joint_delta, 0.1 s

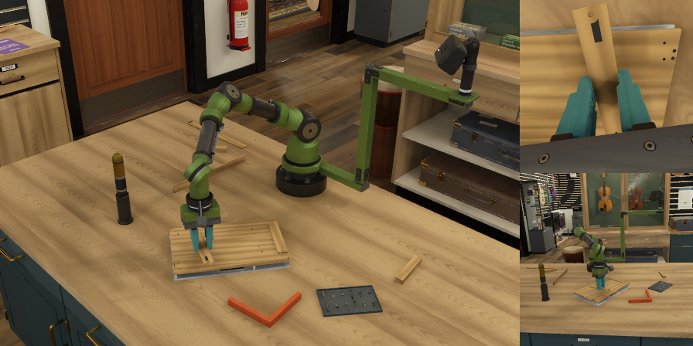R joints 19 58 58 74 -74 86 130, 512 106 74, 0 0 -100, 90 -44 0, 26. Camera 1329 1145 1051, -61 -61 -50, -71 70 0

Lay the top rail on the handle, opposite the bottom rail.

R519508497475490513522475
